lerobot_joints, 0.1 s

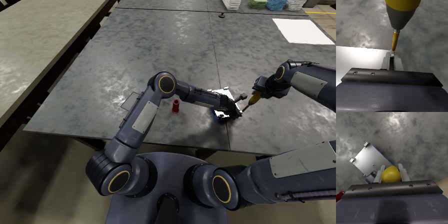R joints -13 9 -31 105 -27 39 20, 470 -395 216, 38 -18 -91, -41 -91 1, 34. L joints -29 83 33 68 -78 14 24, 459 -372 55, 23 -73 -65, -96 -29 -1, 10. Torso joints 453. Base. Camera 39 6 691, 51 6 -86, 11 -99 0
{"right_j1.pos": -13.4, "right_j2.pos": 8.8, "right_j3.pos": -31.2, "right_j4.pos": 104.7, "right_j5.pos": -26.5, "right_j6.pos": 38.6, "right_j7.pos": 20.5, "right_grip.pos": 31, "left_j1.pos": -28.8, "left_j2.pos": 82.6, "left_j3.pos": 33.1, "left_j4.pos": 68.1, "left_j5.pos": -78.2, "left_j6.pos": 14.4, "left_j7.pos": 24.3, "left_grip.pos": 9, "t1.pos": 453.5, "forward.pos": 0.0, "left.pos": 0.0, "turn_left.pos": 0.0}

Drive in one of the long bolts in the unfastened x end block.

{"right_j1.pos": -12.9, "right_j2.pos": 9.1, "right_j3.pos": -31.2, "right_j4.pos": 105.2, "right_j5.pos": -25.9, "right_j6.pos": 37.8, "right_j7.pos": 19.9, "right_grip.pos": 0, "left_j1.pos": -28.9, "left_j2.pos": 82.8, "left_j3.pos": 33.2, "left_j4.pos": 67.8, "left_j5.pos": -78.1, "left_j6.pos": 14.5, "left_j7.pos": 24.0, "left_grip.pos": 0, "t1.pos": 453.3, "forward.pos": 0.0, "left.pos": 0.1, "turn_left.pos": 0.0}
